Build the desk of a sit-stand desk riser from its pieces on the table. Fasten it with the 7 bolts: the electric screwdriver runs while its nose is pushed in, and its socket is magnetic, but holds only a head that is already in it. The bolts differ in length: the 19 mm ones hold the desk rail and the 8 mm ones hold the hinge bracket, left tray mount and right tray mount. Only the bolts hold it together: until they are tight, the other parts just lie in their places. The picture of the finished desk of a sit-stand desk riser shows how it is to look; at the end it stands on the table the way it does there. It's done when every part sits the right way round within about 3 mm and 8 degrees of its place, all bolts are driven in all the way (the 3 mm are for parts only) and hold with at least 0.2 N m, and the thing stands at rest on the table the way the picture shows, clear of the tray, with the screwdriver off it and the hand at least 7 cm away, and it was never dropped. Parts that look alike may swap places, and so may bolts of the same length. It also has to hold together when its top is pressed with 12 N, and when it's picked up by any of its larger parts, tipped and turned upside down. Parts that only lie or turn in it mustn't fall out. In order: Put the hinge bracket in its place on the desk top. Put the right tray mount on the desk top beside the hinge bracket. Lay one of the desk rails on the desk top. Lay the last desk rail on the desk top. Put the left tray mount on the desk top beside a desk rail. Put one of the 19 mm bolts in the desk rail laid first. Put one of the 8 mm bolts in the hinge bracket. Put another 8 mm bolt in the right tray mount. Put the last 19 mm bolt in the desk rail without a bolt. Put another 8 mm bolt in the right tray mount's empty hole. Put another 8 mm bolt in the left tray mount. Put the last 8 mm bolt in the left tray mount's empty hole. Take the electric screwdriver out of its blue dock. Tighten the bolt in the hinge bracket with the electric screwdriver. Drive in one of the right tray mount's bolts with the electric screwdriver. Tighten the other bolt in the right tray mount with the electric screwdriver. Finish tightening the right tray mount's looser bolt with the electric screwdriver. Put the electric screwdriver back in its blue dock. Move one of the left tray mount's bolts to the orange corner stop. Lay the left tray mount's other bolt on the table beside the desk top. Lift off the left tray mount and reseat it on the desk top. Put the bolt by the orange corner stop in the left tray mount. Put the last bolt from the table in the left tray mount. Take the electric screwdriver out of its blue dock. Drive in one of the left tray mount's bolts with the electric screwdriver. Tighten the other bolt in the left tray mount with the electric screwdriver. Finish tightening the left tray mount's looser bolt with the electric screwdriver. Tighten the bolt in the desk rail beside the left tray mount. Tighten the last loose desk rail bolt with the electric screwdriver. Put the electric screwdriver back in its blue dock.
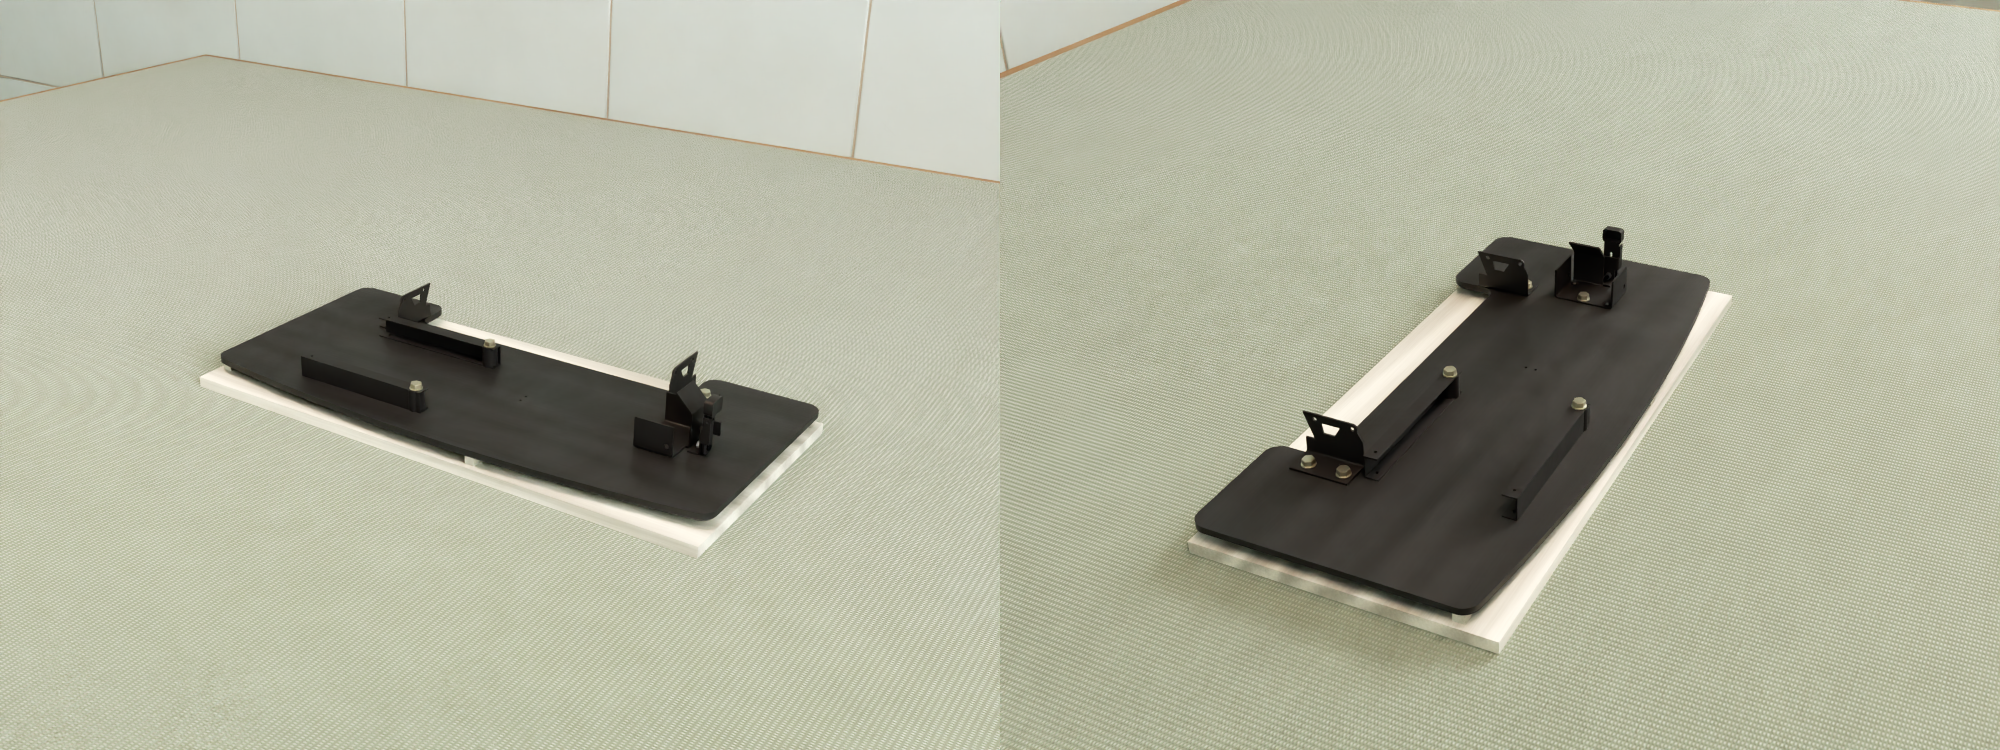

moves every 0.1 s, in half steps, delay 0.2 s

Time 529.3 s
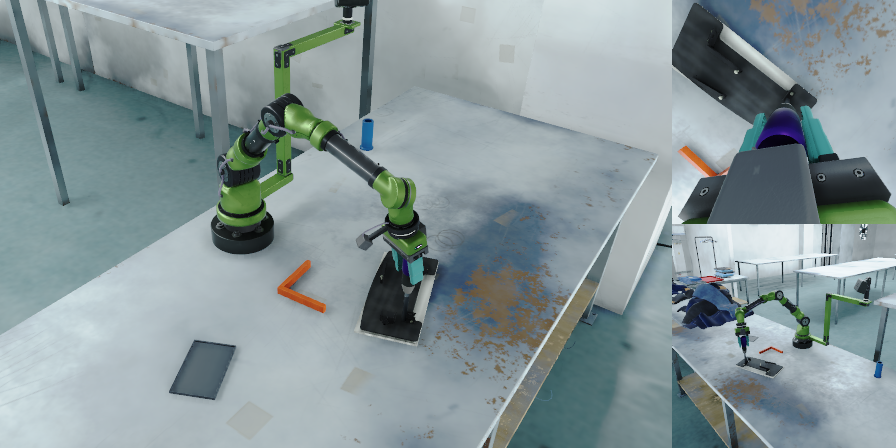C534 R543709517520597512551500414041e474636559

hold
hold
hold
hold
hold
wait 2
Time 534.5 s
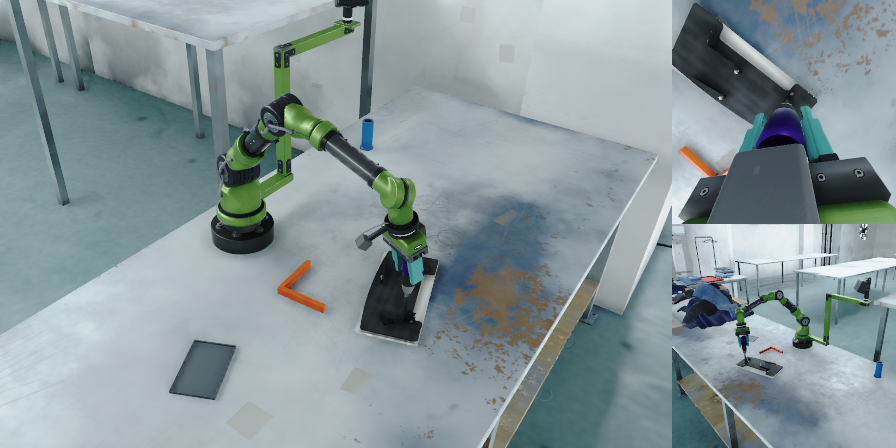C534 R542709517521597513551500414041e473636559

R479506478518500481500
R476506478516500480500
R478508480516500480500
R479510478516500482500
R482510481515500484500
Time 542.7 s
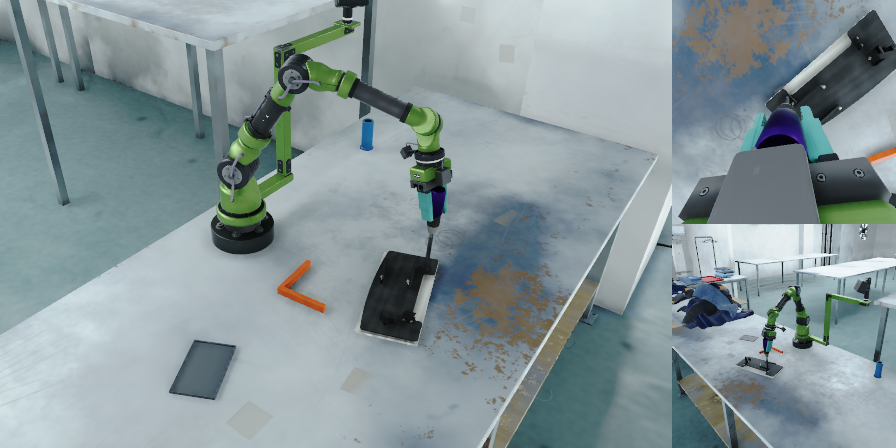C534 R562701562516597483426501433041e480626591

R500518500
R500508500
R500504500
hold
R500500500
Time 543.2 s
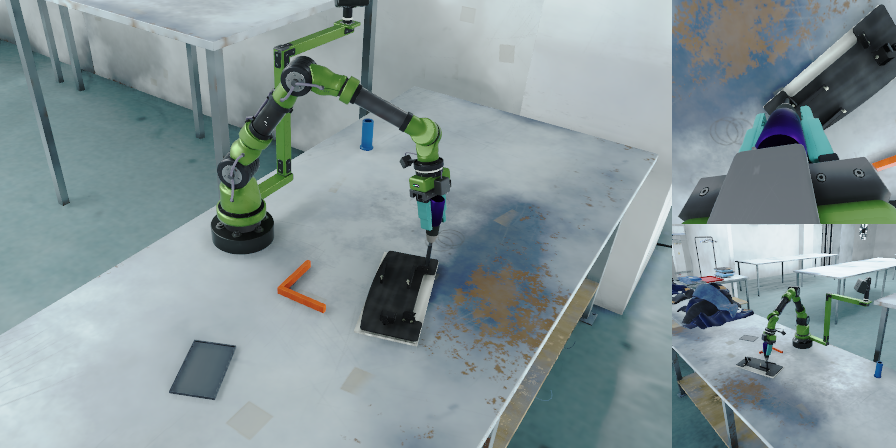C534 R562707561516597483426501433041e482627591

R499500501
hold
R500500503
hold
R500502500
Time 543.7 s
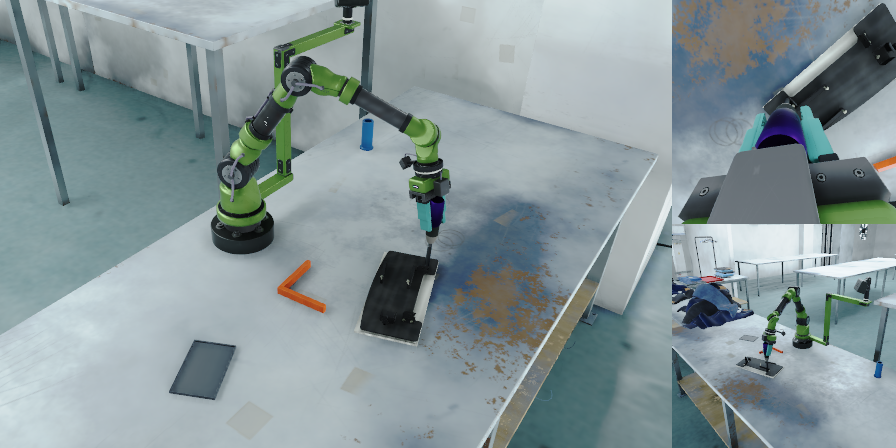C534 R562708562516597482426501433041e482627591

R500502500
R499502501
hold
hold
hold
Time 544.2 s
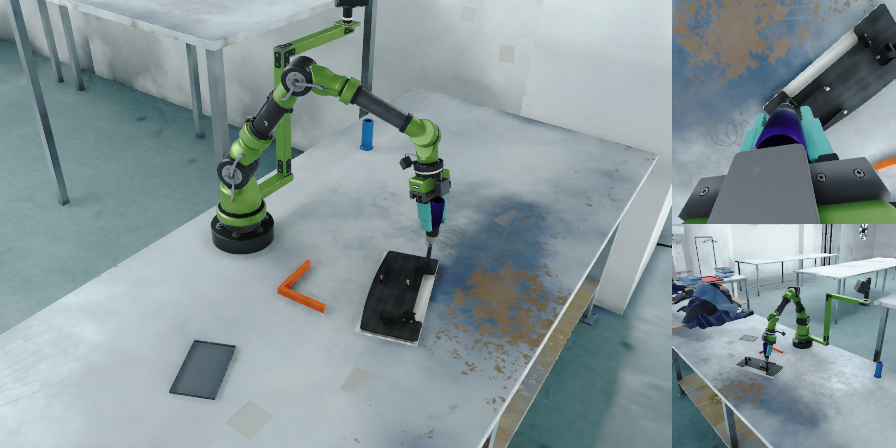C534 R562708562517597482426500433041e482627591

hold
hold
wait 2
R499500501
hold
R500498500
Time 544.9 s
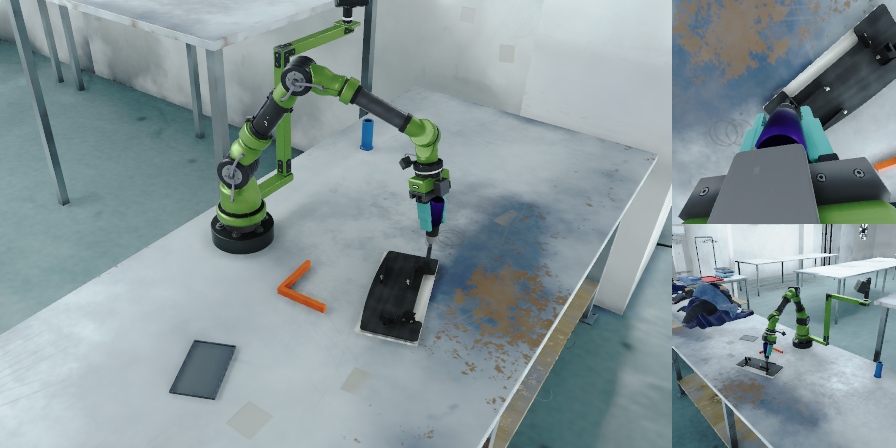C534 R562708562517597482426500433041e481627591

hold
R500498500
hold
R500500500
R500502500
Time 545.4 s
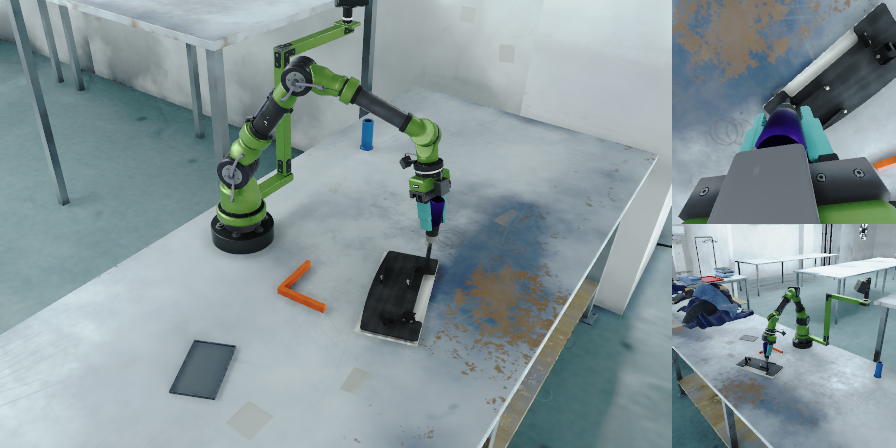C534 R562707562516597482426500433041e482627591

R500504500
hold
hold
hold
hold
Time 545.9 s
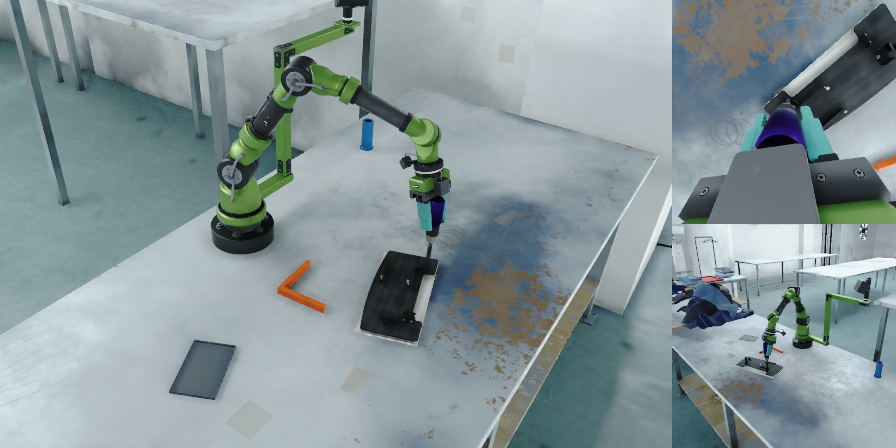C534 R562707562517597482426501433041e482627591

hold
hold
hold
hold
R500506500
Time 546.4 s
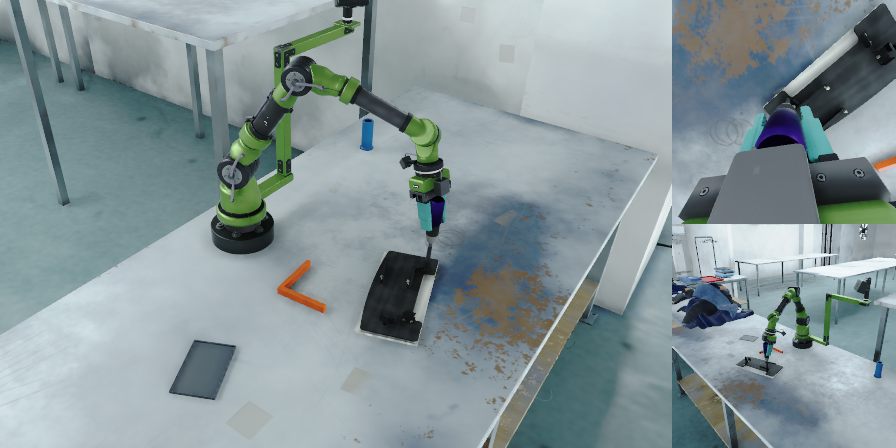C534 R562707562517597482426501433041e482627591

R500508500
R499510499
R497512500
R499512501499500501500
hold
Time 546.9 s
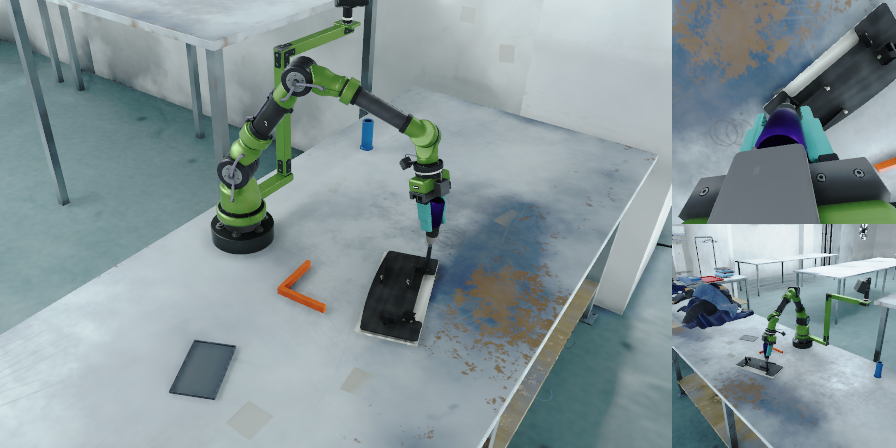C534 R562708562517597483426501433041e482627591

R499510499
hold
hold
hold
hold
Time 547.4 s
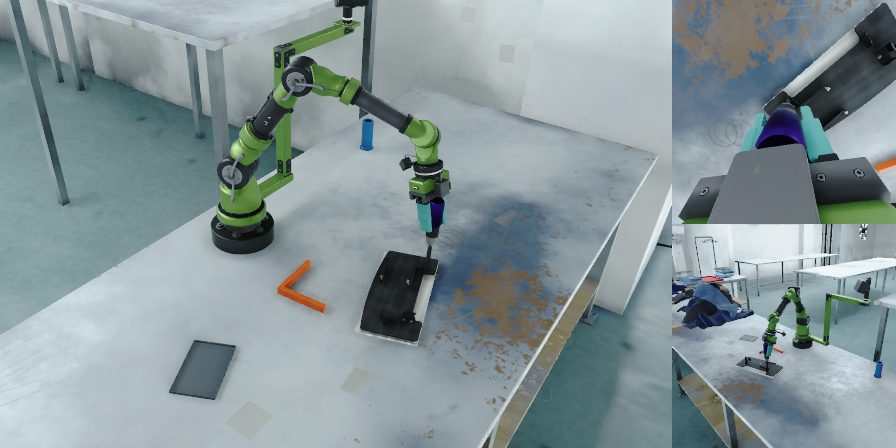C534 R562708562517597482426500433041e482627591

hold
hold
hold
hold
hold
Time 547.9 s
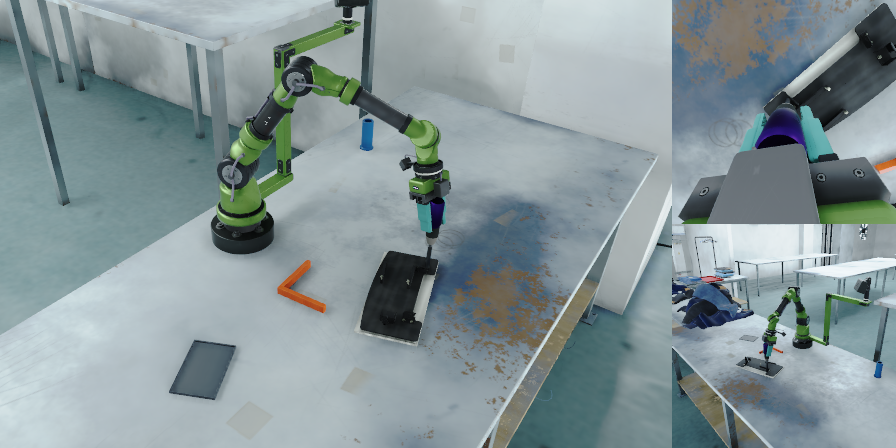C534 R562709562517597482426500433041e482627591

R497506500
R499502499
R499502499
hold
hold
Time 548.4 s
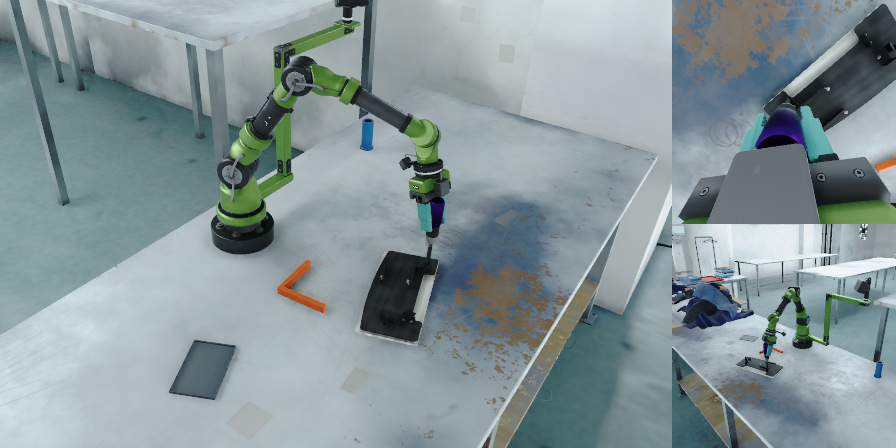C534 R562708562517597482426500433041e482627591

hold
hold
hold
hold
Re505502510
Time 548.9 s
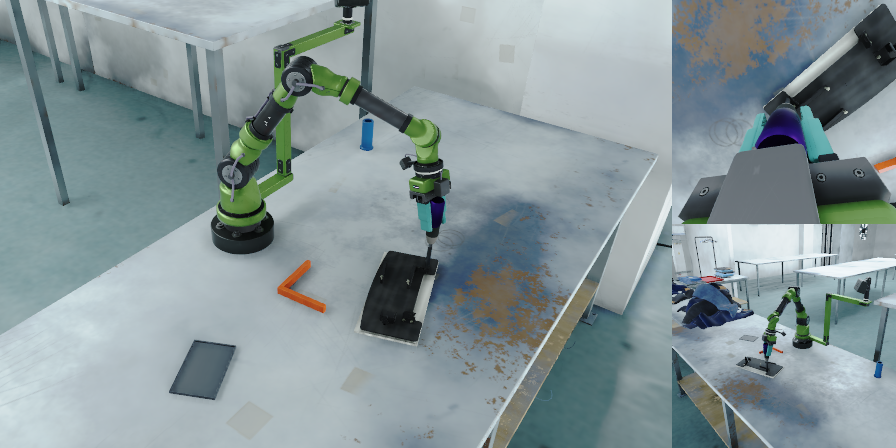C534 R562708562517597482426500433041e482627591

hold
hold
hold
hold
hold
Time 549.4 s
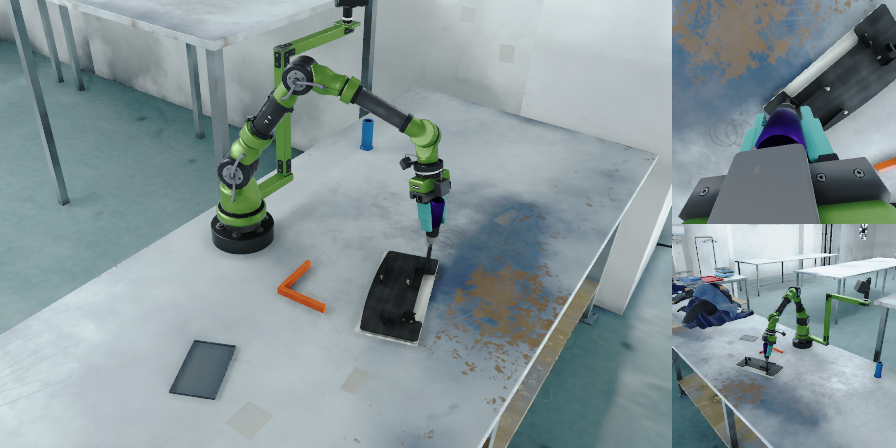C534 R562708562517597482426500433041e482627592

hold
hold
hold
hold
hold
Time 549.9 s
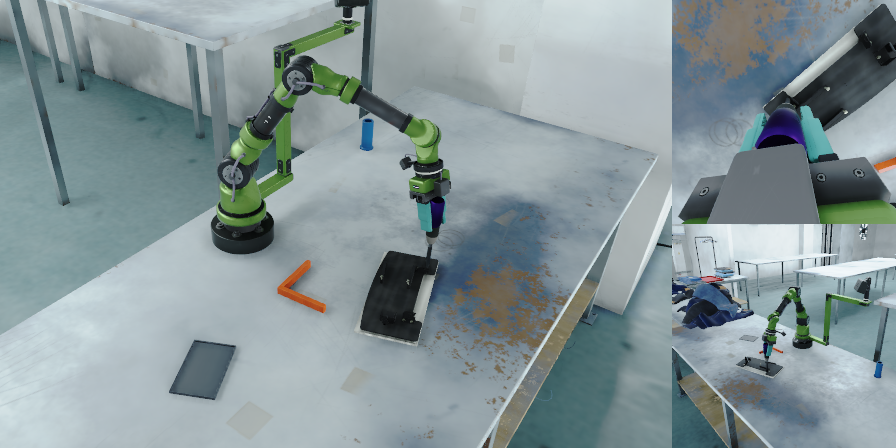C534 R562708562517597482426500433041e482627592

hold
hold
hold
R497504500
R497500500
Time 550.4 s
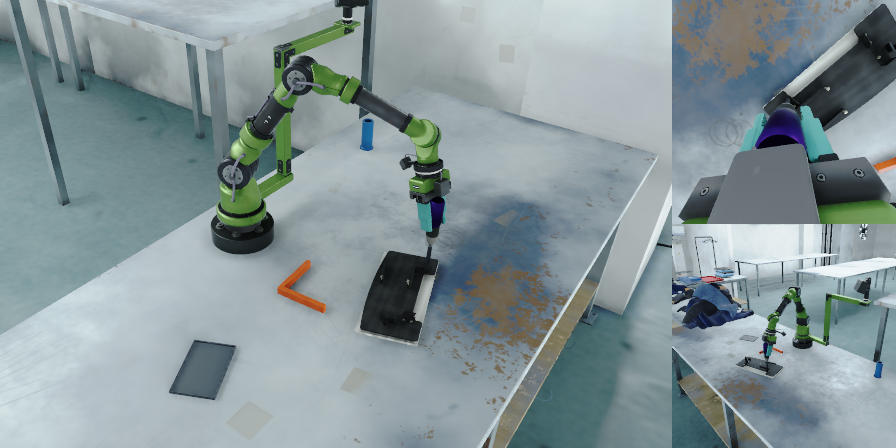C534 R562708562517597482426500433041e482627592

R499498499
R499496499
R500492500
R500484500
R500480500
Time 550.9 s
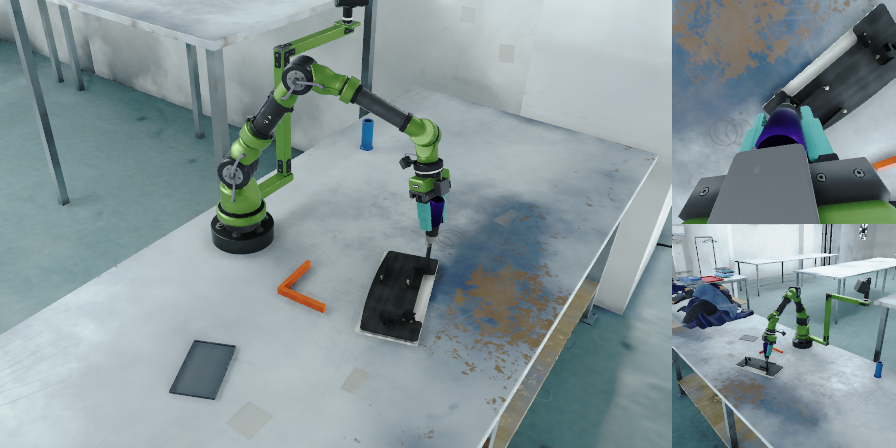C534 R562707562516597482426500433041e482627592

R501476499
R501474499
R501470499
R500472500499500499500
R500484500
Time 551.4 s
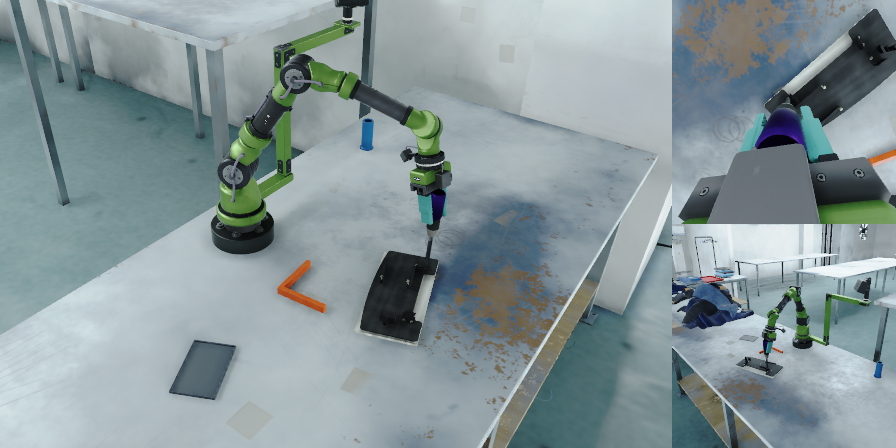C534 R562702562516597482426500433041e481626593

hold
hold
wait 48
R500496500
R500494500
R496492499
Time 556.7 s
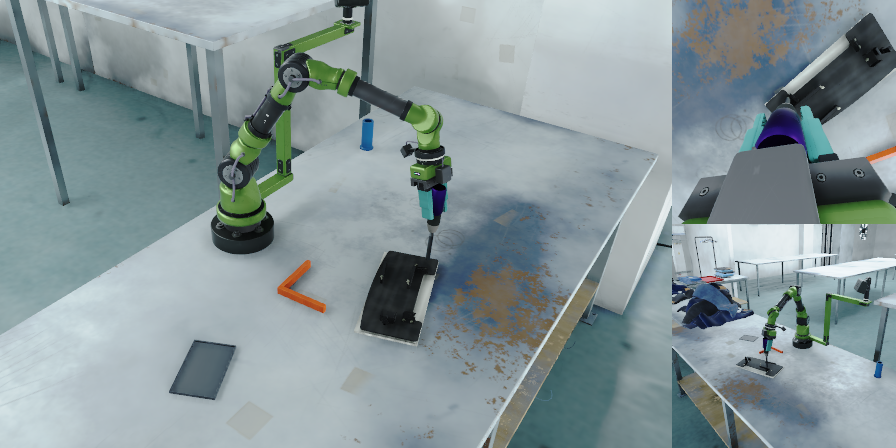C534 R562699562516597482426500433041e480625593

R480492492500502500500
R458494483500506500500
R438500473500516500500
R425504466500526500500
R416506464500540500500
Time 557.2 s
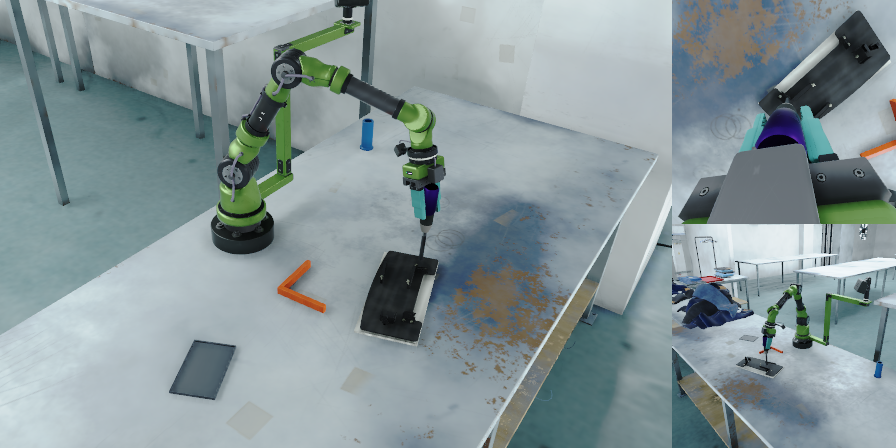C534 R556698559516597481423500436041e476623593

R412506465500550500500
R411508464500554500500
R411508461500556500500
R411506458500556500500
R411504458500556500500
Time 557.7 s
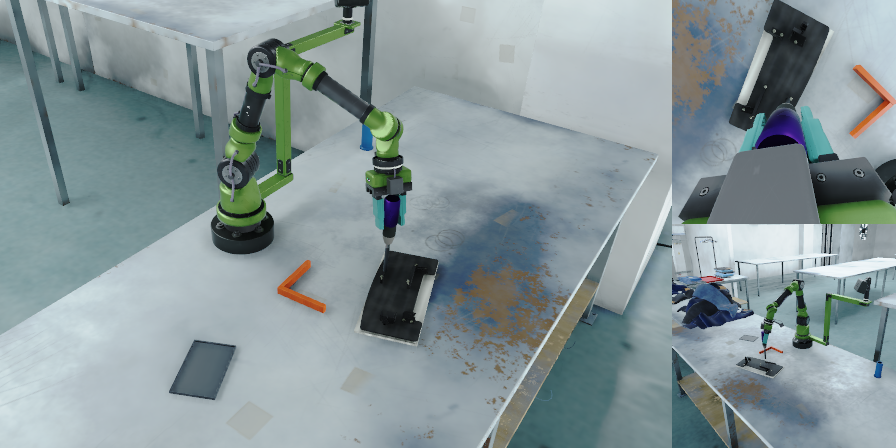C534 R532701549507597476404501474041e463618595

R409506463503556500500
R408506464501552501500
R414506464500542500500
R424508468500530500500
R441512476500516500500
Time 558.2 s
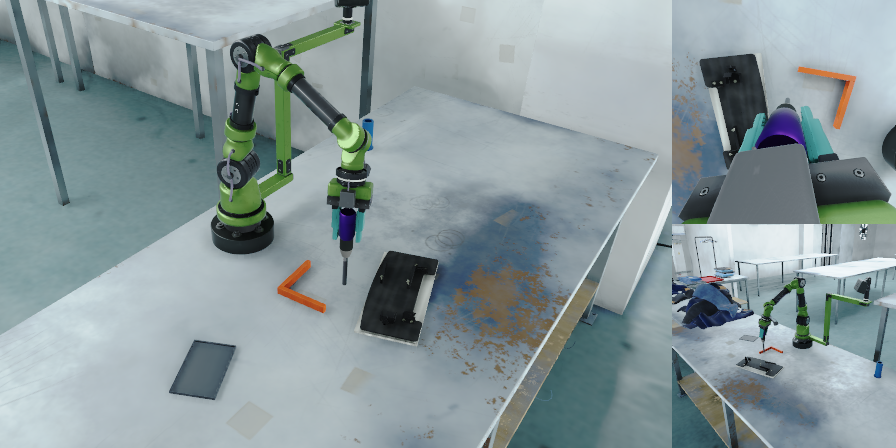C534 R507703538495597477403501525041e454616596

R458514483
R478510491499502501500
R494506497
hold
hold
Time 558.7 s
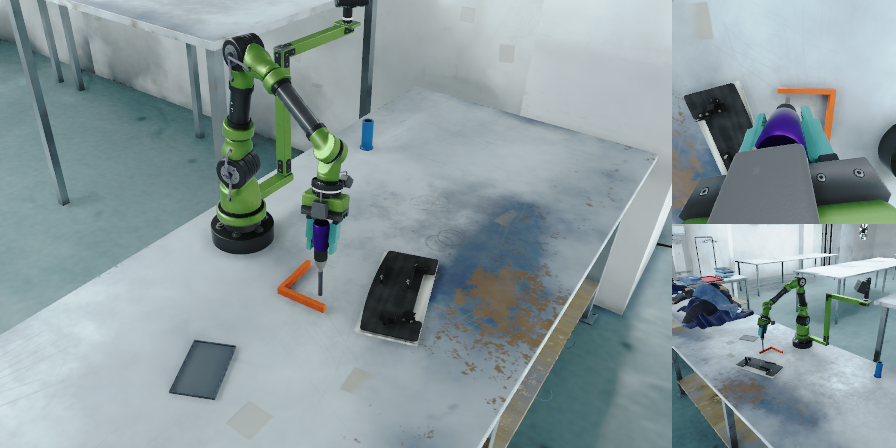C534 R494706533493597477407501536041e450615596

hold
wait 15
R500502500
R500508500
R500518500
R500524500
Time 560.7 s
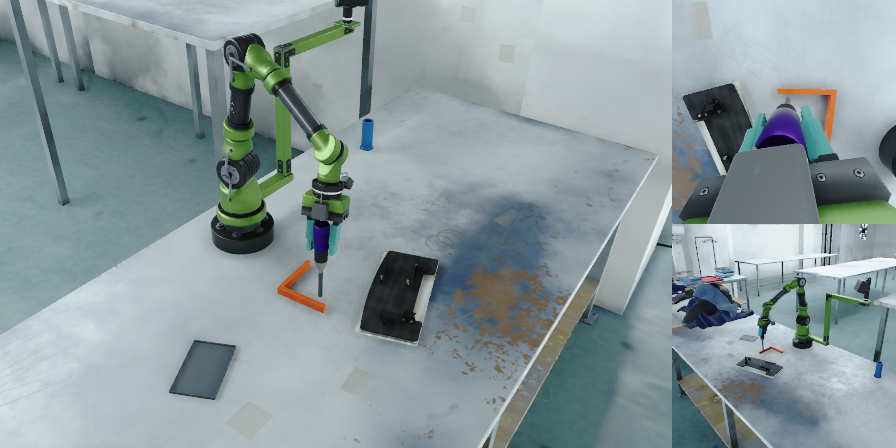C534 R495707533493597477407501535041e450615596

R501522499
R500518500
R500512500
hold
R500500500
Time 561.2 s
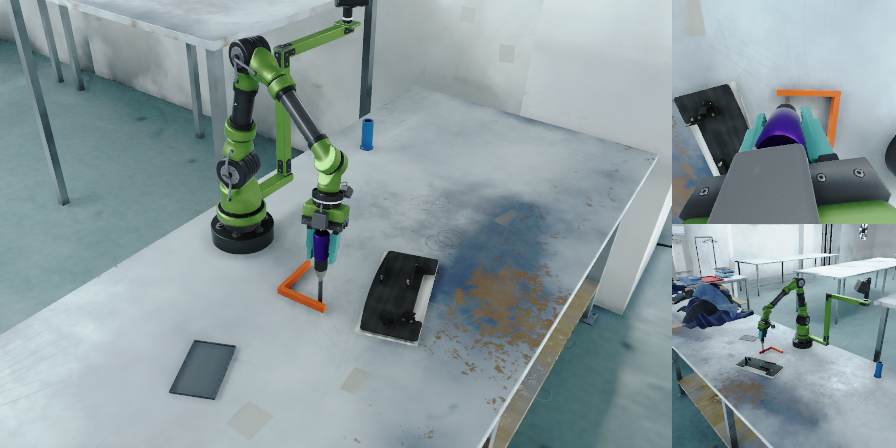C534 R495713533492597477407501535041e454616594

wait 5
R500500500500500500509
hold
hold
hold
hold
R501500499496500502500
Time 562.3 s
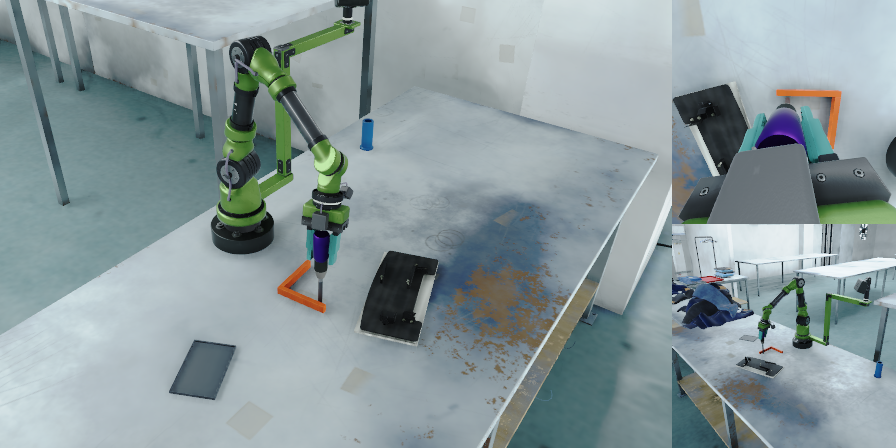C534 R495713533492597477407501536041e454616594

R498500496487500505500
R495502493479500508500
R497502492475500510500
R497502492474500511500
R495502490471500511500
R495500490471500511500
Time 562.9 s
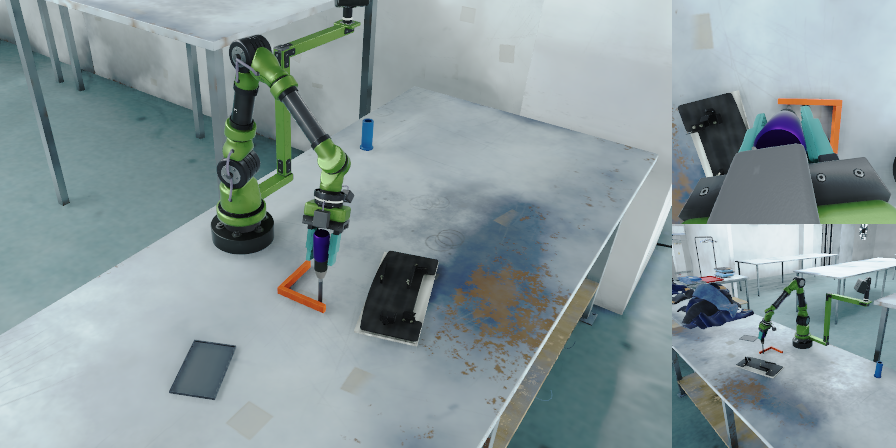C534 R494713532488593464406501535041e454616595

R497498492471500511500
R495498490471502511500
R500500500501500499500
hold
hold
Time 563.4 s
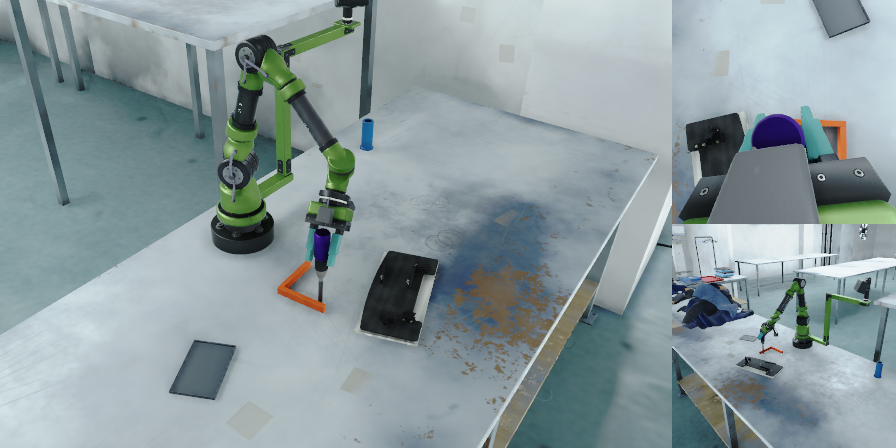C534 R493713530479578441406501535041e458616597

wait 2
R500498500
hold
R500498500499500501500
R500496500496500502500
R499496499492500503500
R498498496483500506500
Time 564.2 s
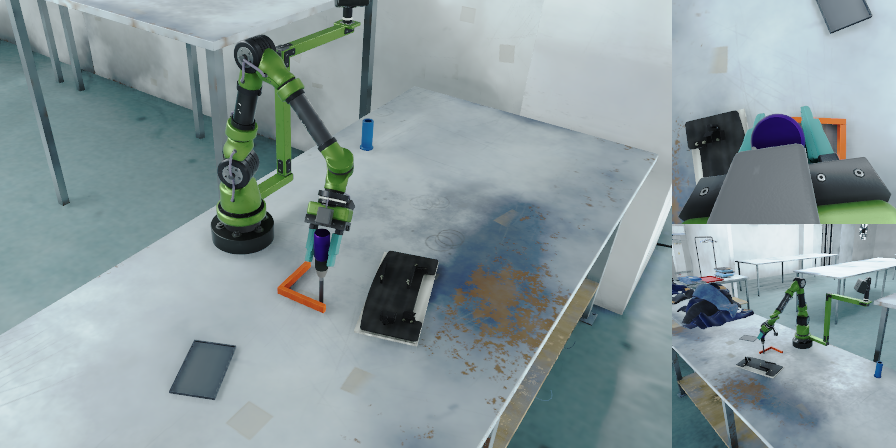C534 R494713530481581445406501535041e456616596

R498498493478500509500
R495498493475502510500
R495496493472502510500
R497498492471500511500
R497496492471500511500
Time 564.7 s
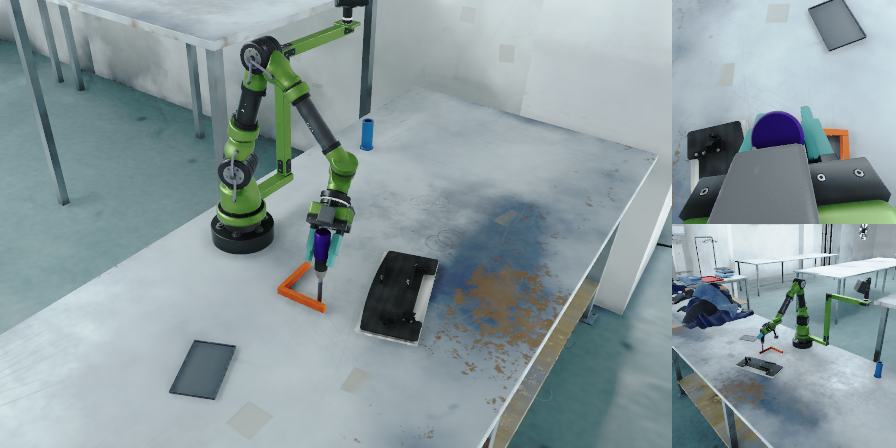C534 R493712529475570433407501535041e460617597

R498496493474500511500
R498498493476500508509
R500498494483500506500
R498498496490500505500
hold
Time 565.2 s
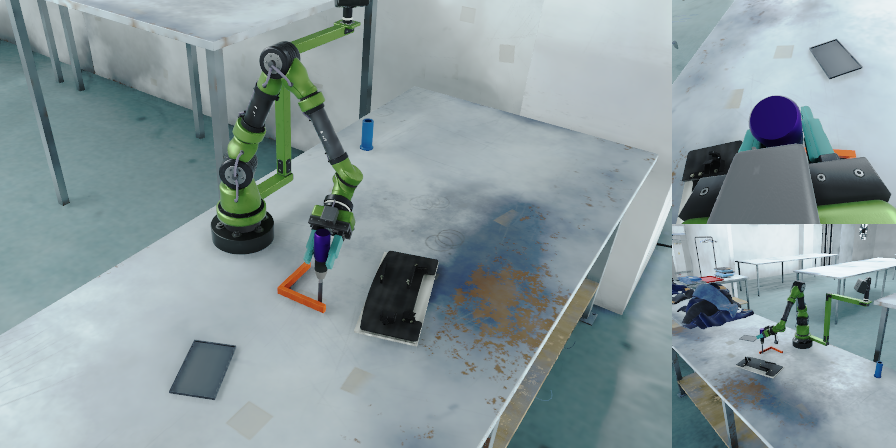C534 R492711527470548418406501535042e471620598

R499502499
R500500500
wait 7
R500500500500500500490
hold
hold
hold
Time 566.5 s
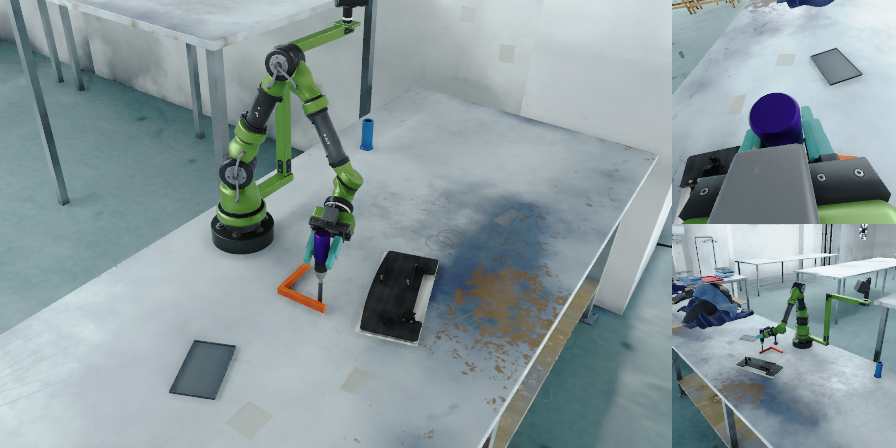C534 R492711526469544416406501535042e473621598

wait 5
R500496500
R500492500
R497482500
R497474500
R500470500
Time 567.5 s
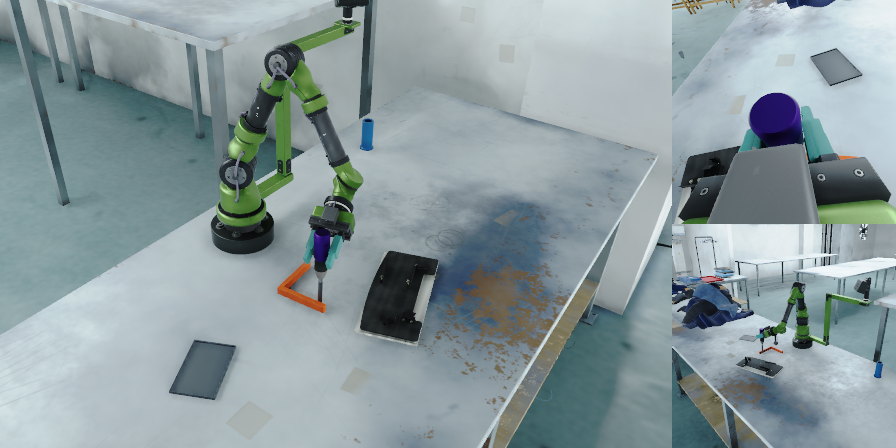C534 R492710526469544416406501535042e472621598

R500472500
R500480500
R503488500
R503494500
R500496500
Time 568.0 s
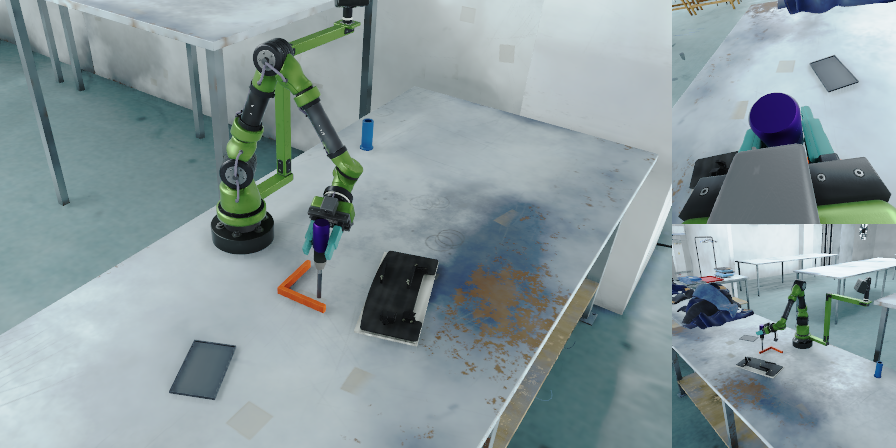C534 R492703526469544416406501535042e466619599

hold
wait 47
R500498500
R500494500
R500482500
R500468500
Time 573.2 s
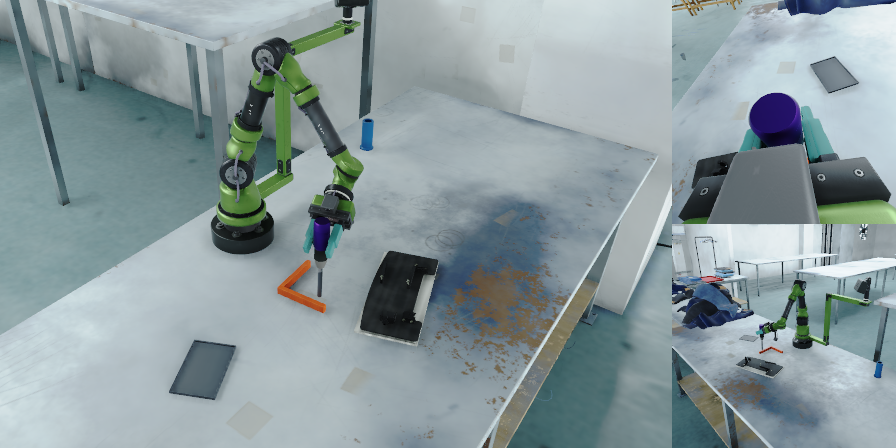C534 R492703526469544416406501535042e465618599

R500452500
R500436500
R501424499
R500416497
R501418499
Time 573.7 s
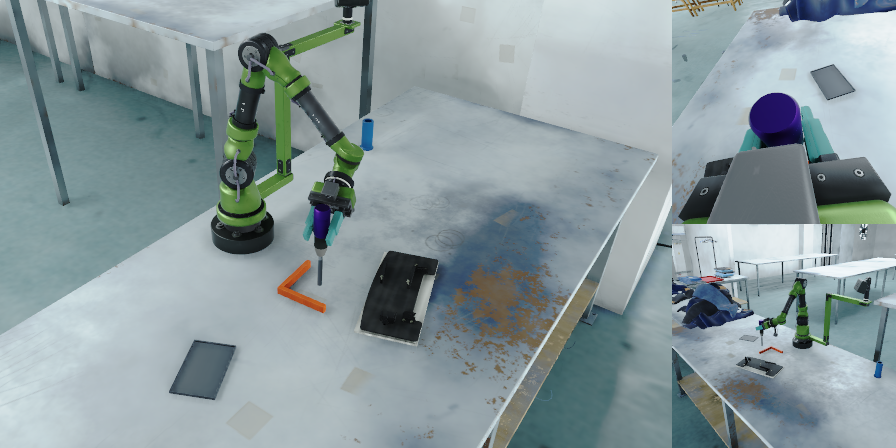C534 R492692526469544416406501535042e456616600

R503428500
R501446501
R500468500
R500484500
hold
